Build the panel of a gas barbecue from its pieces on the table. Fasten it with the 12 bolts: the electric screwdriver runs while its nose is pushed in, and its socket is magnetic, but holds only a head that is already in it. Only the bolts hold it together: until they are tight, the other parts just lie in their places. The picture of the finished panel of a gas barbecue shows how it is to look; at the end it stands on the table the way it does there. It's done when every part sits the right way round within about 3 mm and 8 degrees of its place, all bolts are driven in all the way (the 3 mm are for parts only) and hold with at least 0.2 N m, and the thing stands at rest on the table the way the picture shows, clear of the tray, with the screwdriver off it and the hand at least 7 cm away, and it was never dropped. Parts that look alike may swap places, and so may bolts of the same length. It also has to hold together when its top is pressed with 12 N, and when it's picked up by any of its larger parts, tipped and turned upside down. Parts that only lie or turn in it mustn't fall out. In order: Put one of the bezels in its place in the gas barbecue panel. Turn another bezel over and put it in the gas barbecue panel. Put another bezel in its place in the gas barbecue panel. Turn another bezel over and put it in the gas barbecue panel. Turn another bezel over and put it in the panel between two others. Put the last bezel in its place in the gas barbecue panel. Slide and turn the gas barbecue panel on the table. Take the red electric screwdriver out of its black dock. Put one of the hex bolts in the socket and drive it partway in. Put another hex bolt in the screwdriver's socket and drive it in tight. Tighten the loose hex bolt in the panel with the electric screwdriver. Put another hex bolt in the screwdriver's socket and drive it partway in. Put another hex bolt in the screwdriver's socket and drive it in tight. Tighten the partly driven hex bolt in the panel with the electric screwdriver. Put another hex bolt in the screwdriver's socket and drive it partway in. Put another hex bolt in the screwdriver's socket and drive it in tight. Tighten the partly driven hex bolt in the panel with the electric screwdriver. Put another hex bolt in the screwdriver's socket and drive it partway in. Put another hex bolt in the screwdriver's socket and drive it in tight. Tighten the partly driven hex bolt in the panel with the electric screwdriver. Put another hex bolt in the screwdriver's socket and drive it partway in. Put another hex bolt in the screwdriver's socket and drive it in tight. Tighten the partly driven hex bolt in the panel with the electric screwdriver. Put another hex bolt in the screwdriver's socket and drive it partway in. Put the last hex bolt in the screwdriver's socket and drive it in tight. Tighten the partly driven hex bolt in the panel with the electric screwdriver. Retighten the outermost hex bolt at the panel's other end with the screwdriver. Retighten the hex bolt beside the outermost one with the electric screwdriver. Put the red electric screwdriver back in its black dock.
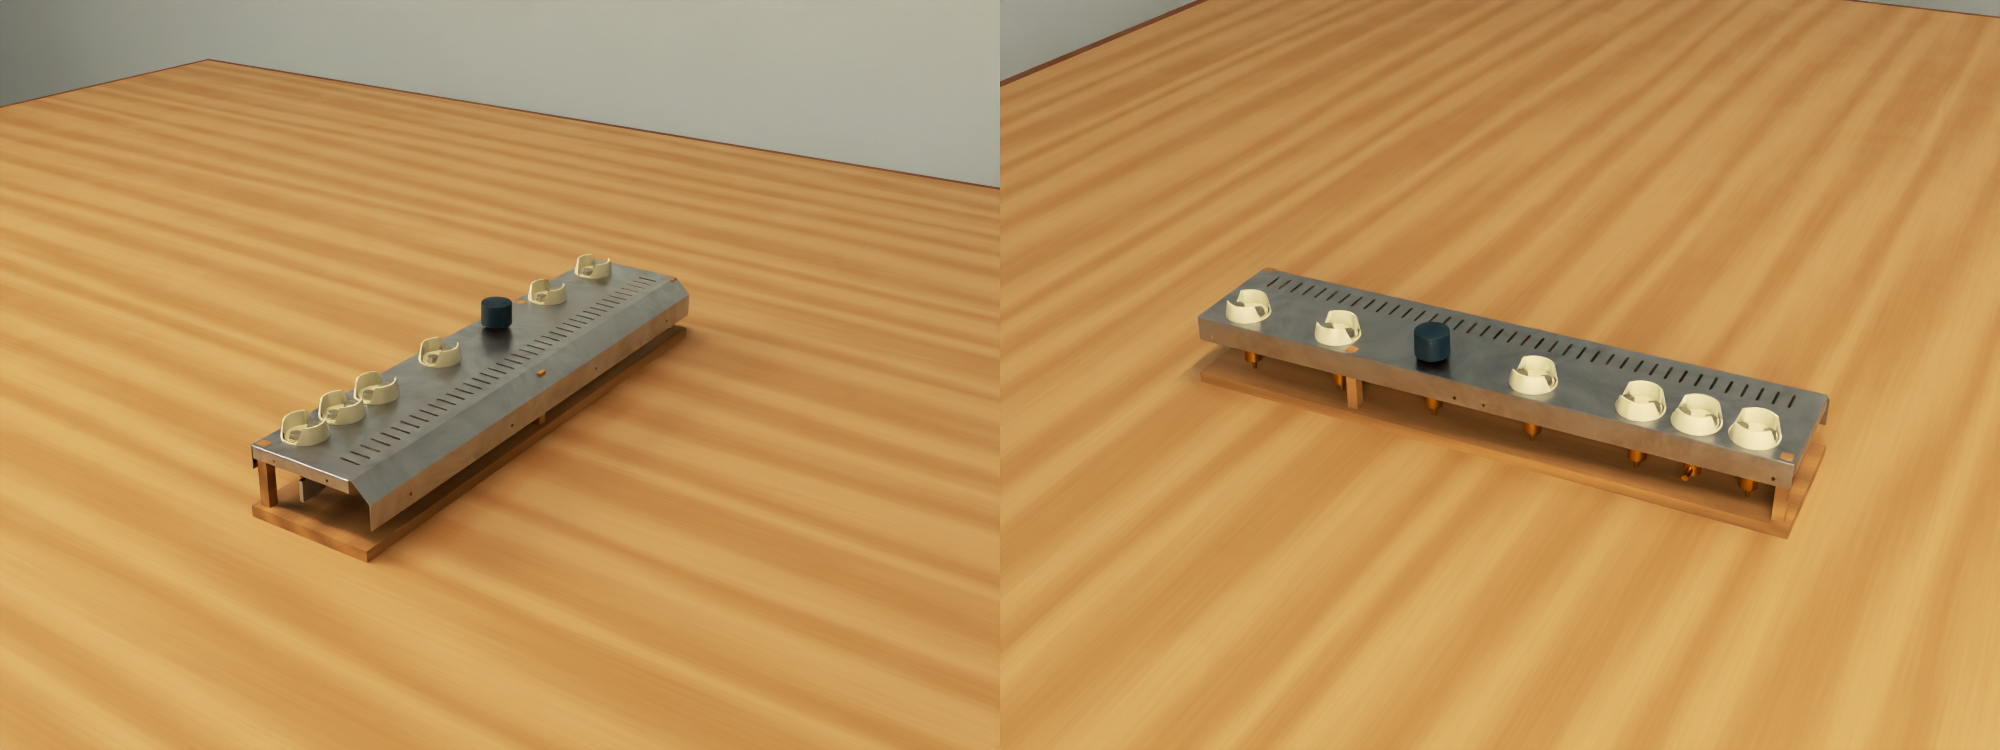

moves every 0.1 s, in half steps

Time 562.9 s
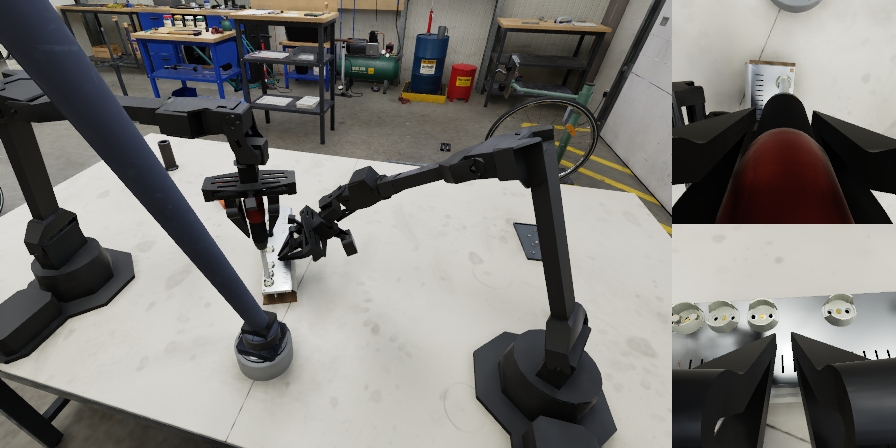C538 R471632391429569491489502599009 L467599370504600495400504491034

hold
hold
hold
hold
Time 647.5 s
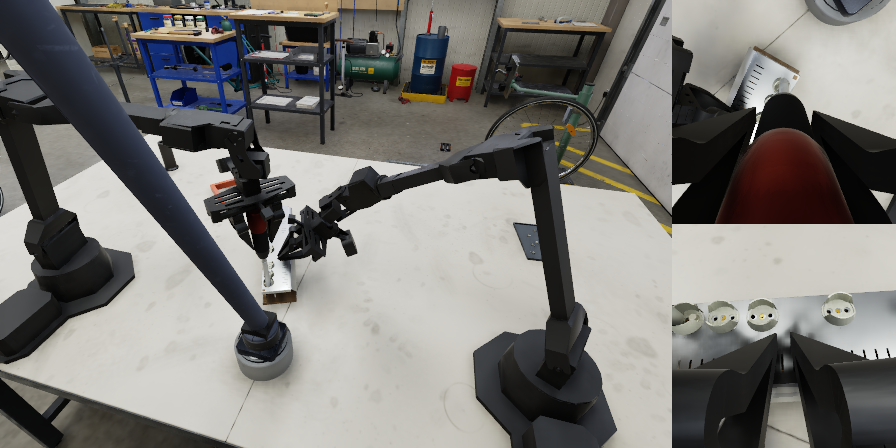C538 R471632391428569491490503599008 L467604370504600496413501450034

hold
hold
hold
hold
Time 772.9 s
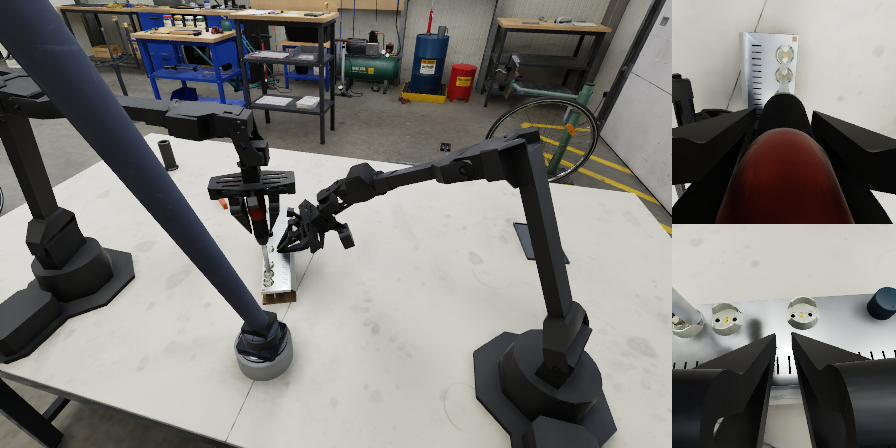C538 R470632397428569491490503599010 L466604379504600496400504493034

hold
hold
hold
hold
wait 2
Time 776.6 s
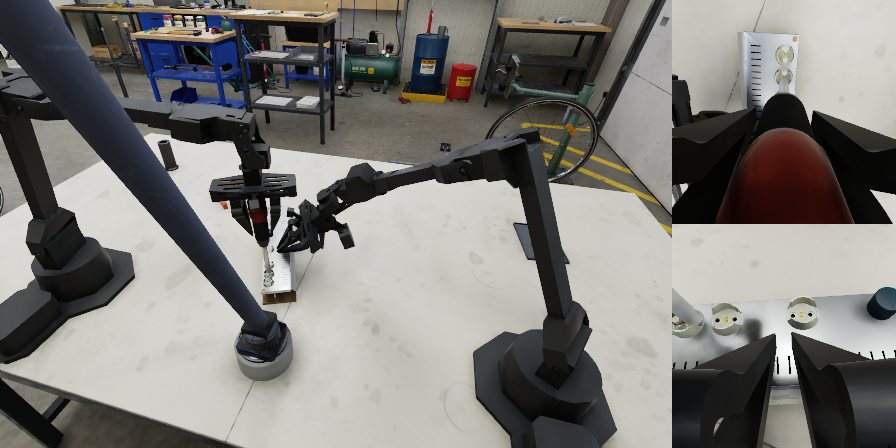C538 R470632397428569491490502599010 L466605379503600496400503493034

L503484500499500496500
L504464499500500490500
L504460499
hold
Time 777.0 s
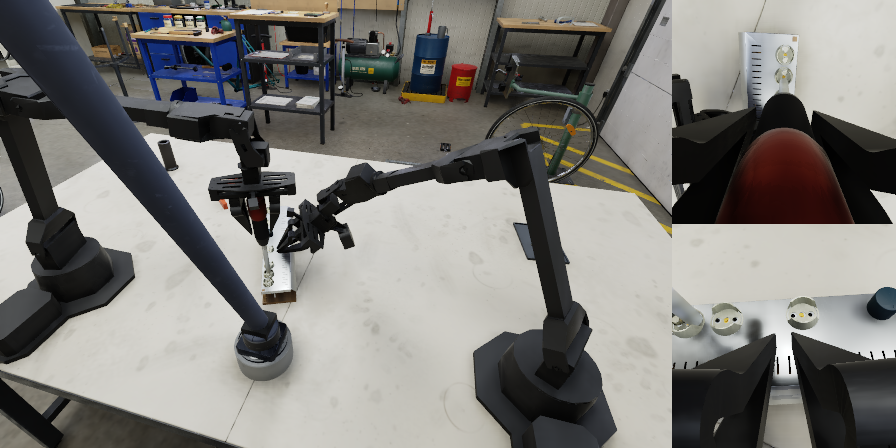C538 R470632397428569491490502599010 L466605379504600496400503493034

hold
hold
hold
hold
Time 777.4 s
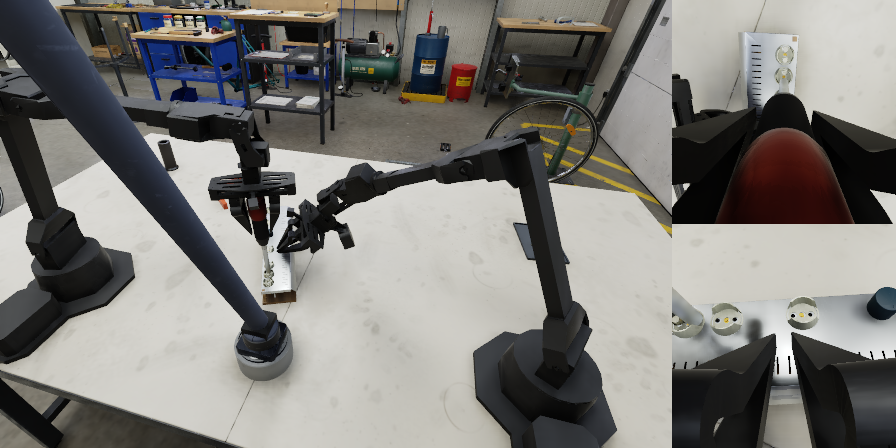C538 R470632397428569491490502599010 L466605379504600496400503493034

hold
hold
hold
hold
hold
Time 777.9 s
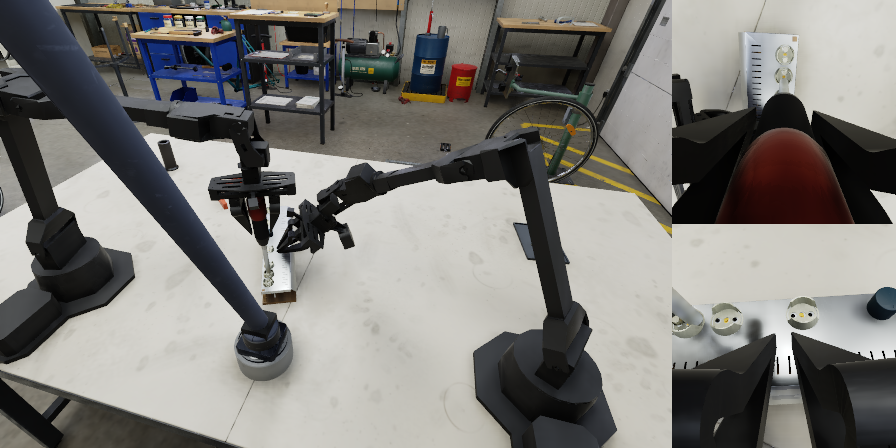C538 R470632397428569491490502599010 L466605379504600496400503493034

hold
hold
hold
hold
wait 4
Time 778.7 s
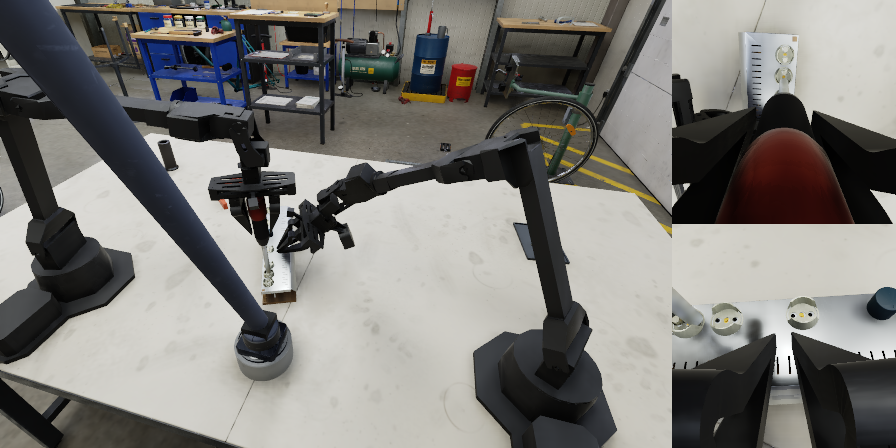C538 R470632397428569491490502599010 L466604379504600496400503493034

hold
hold
hold
hold
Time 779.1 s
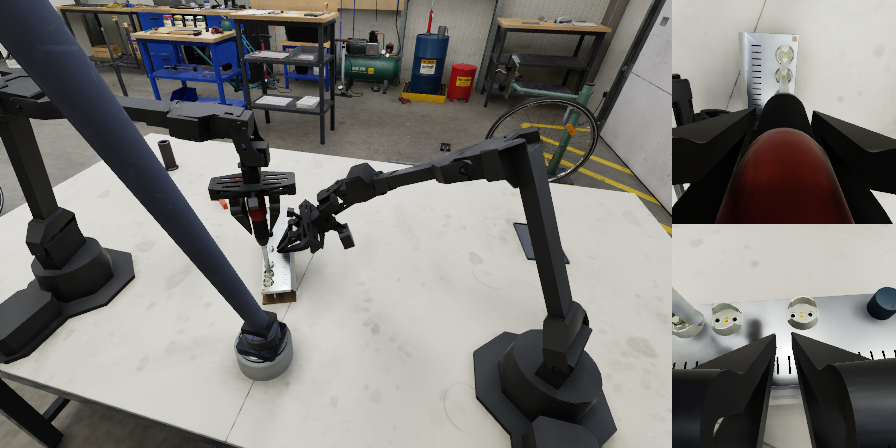C538 R470632397428569491490502599010 L466604379504600496400503493034

hold
hold
hold
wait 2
L504480499500500493500
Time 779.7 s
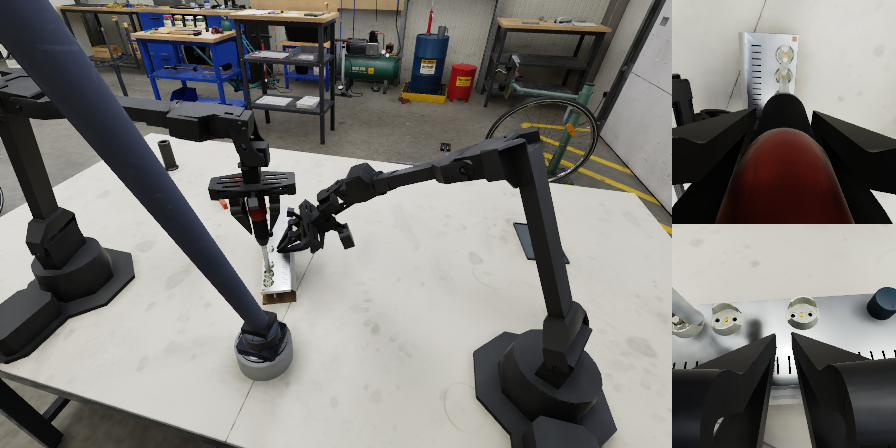C538 R470632397428569491490502599010 L466604379504600496400503493034

L504496499500500497500
L502508499501500502500
L500516500501500504500
L500518500
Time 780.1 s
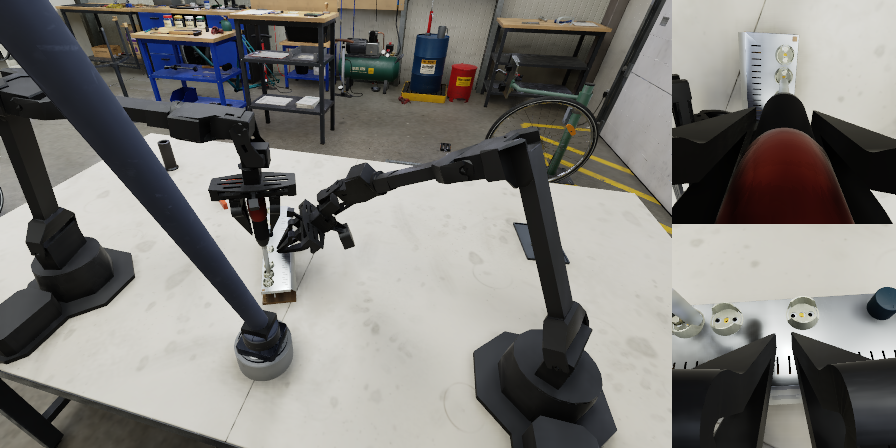C538 R470632397428569491490502599010 L466605379503600496400503493034

hold
L498512501
hold
hold
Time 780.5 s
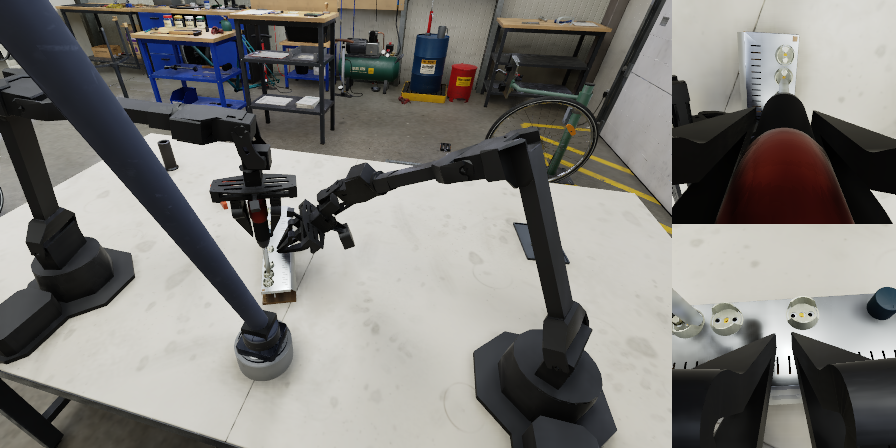C538 R470632397428569491490502599010 L466606379503600496400503493034

hold
hold
hold
L497512500501500504500
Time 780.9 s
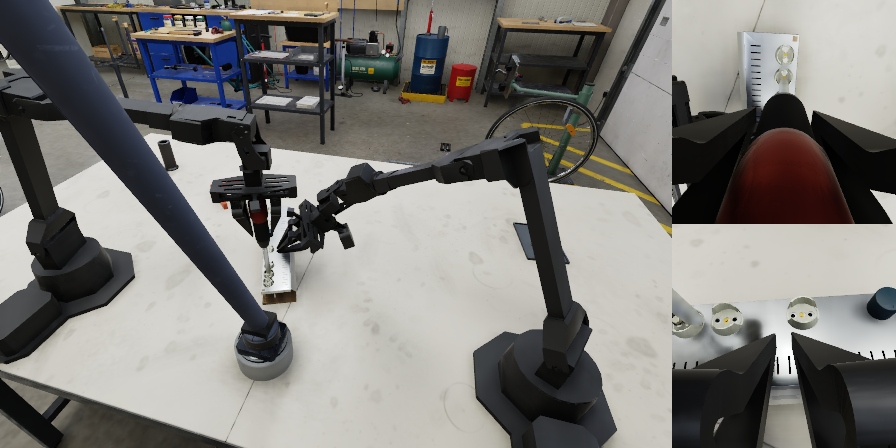C538 R470632397428569491490502599010 L466606379503600496400503493034

hold
hold
hold
hold
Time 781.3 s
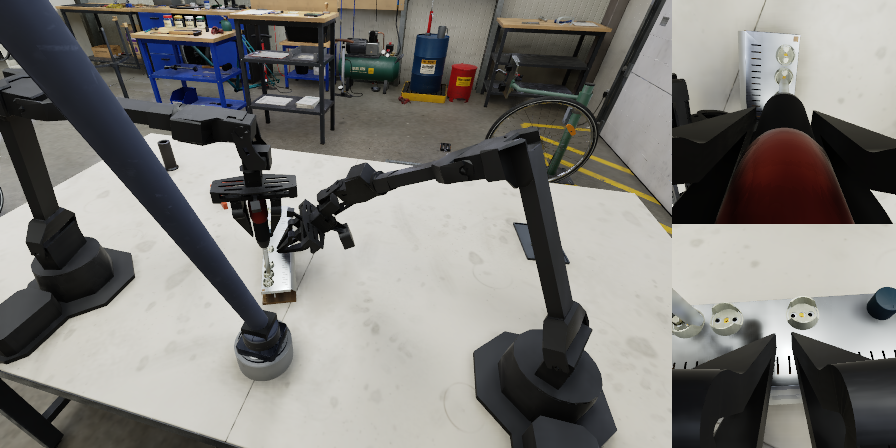C538 R470632397428569491490502600010 L466606379503600496400503492034

hold
hold
hold
hold
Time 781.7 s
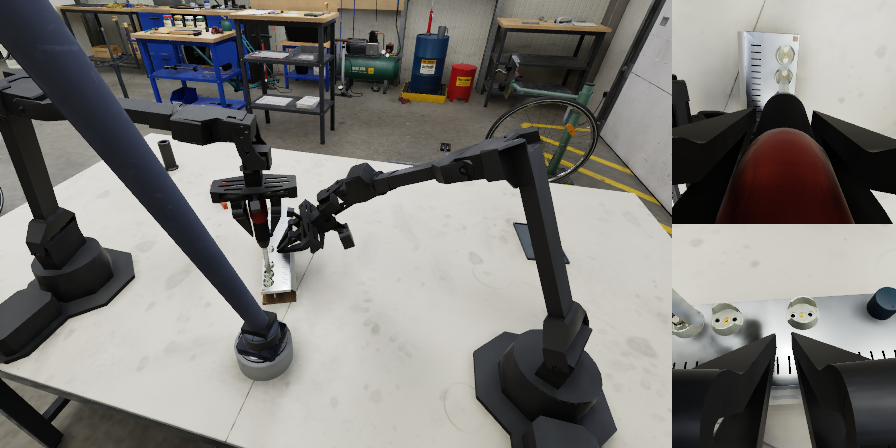C538 R470632397428569491490502600010 L466606379503600496400503492034

hold
hold
L497510500500502503500
L500490500500502497500
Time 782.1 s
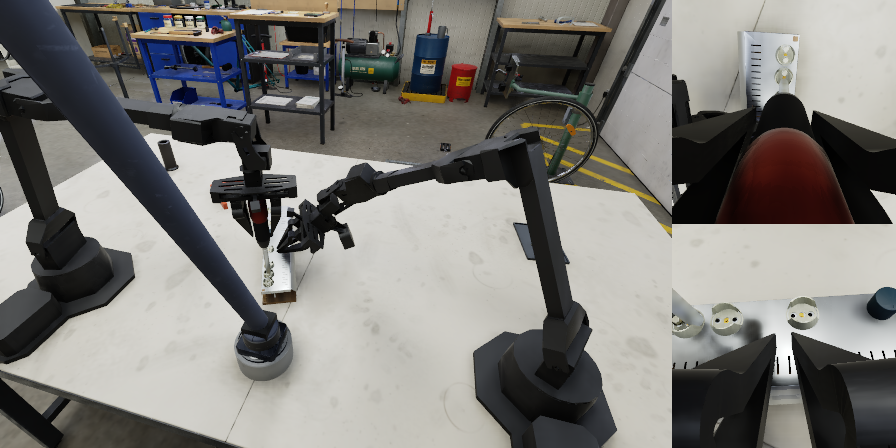C538 R470632397428569491490502600010 L466606379503600496400503492034

L504466499500500490500
L504454499
L504452499
L505452496500500490500
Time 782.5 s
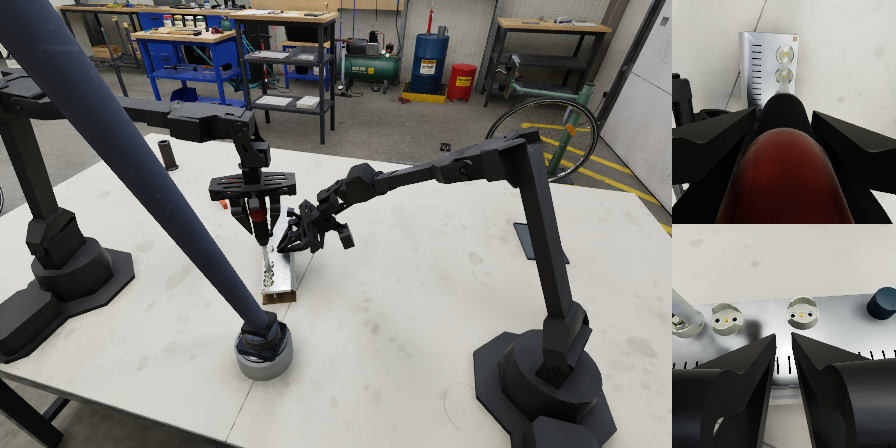C538 R470632397428569491490502600010 L466605379503600496400503492034

L504448492
L505448489499500488500
L505446486
L504448485497500490500
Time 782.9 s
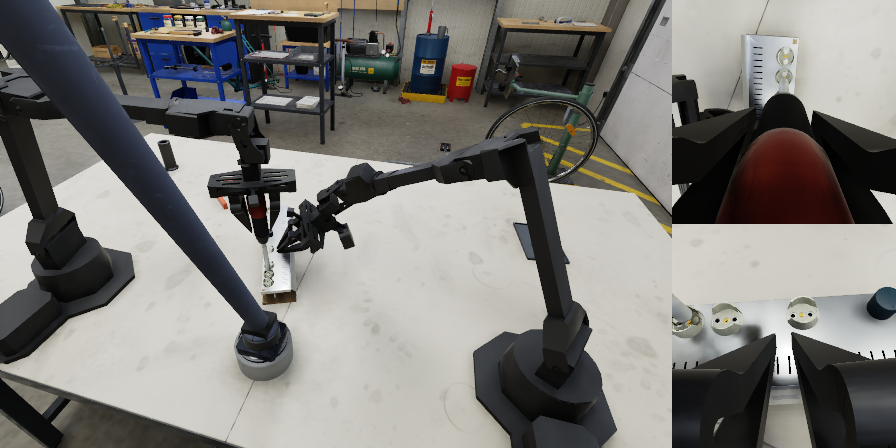C538 R470632397428569491490502600010 L466602378503600496400503492034

L504450485
L504454485
L505460489499500488500
hold
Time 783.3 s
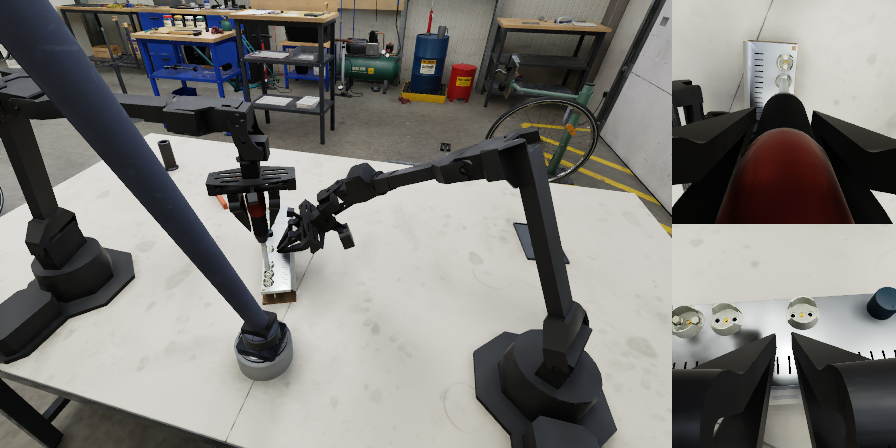C538 R470632397428569491490502600010 L466601377504600496400503492034

L504464495
hold
hold
hold
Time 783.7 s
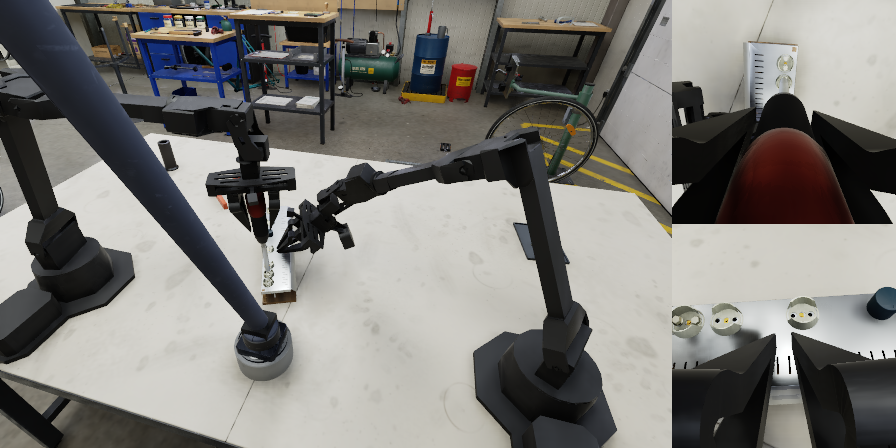C538 R470632397428569491490502600010 L466601377504600496400503492034

hold
hold
hold
hold
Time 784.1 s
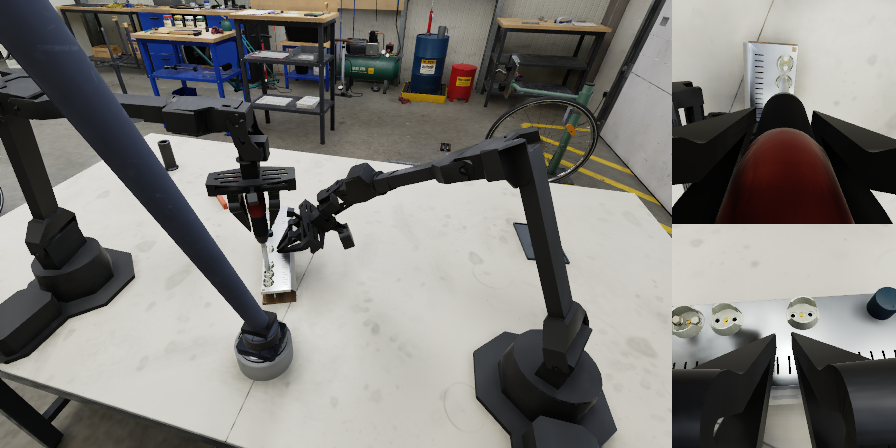C538 R470632397428569491490502600010 L466601377504600496400503492034

hold
hold
hold
hold
